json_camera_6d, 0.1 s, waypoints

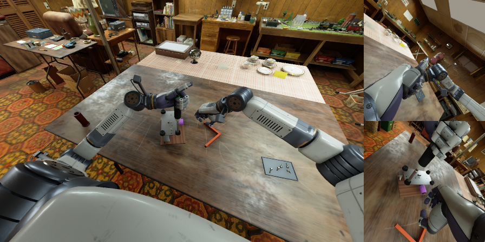R 108 11 621, 0 65 76, -80 -46 39, 7, tips 17 31 106, 18 63 108, 6 44 74, -10 40 66, -21 39 59. L 35 -58 470, 80 49 -36, -61 62 -50, 0, tips 65 -95 79, 22 -35 63, 5 -32 65, -11 -31 64, -28 -42 73. Base. Head 22 49. Camera 650, 0 -65 -76
{"right": {"position": [0.108, 0.011, 0.621], "rotation": [-0.603, 0.606, -0.519, -0.798, -0.459, 0.391], "gripper": 0.007, "thumb": [0.017, 0.031, 0.106], "index": [0.018, 0.063, 0.108], "middle": [0.006, 0.044, 0.074], "ring": [-0.010, 0.040, 0.066], "little": [-0.021, 0.039, 0.059]}, "left": {"position": [0.035, -0.058, 0.470], "rotation": [0.016, -0.614, -0.789, -0.606, 0.622, -0.496], "gripper": 0.000, "thumb": [0.065, -0.095, 0.079], "index": [0.022, -0.035, 0.063], "middle": [0.005, -0.032, 0.065], "ring": [-0.011, -0.031, 0.064], "little": [-0.028, -0.042, 0.073]}, "base": [0.000, 0.000, 0.000], "head": [0.384, 0.862]}

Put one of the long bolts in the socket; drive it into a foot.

{"right": {"position": [0.108, 0.011, 0.621], "rotation": [-0.607, 0.600, -0.521, -0.795, -0.462, 0.394], "gripper": 0.007, "thumb": [0.018, 0.031, 0.106], "index": [0.018, 0.064, 0.108], "middle": [0.006, 0.043, 0.074], "ring": [-0.010, 0.040, 0.065], "little": [-0.021, 0.040, 0.059]}, "left": {"position": [0.035, -0.056, 0.472], "rotation": [0.012, -0.619, -0.786, -0.603, 0.622, -0.499], "gripper": 0.000, "thumb": [0.064, -0.096, 0.080], "index": [0.022, -0.039, 0.059], "middle": [0.005, -0.036, 0.058], "ring": [-0.012, -0.034, 0.060], "little": [-0.029, -0.042, 0.072]}, "base": [0.000, 0.000, 0.000], "head": [0.382, 0.862]}
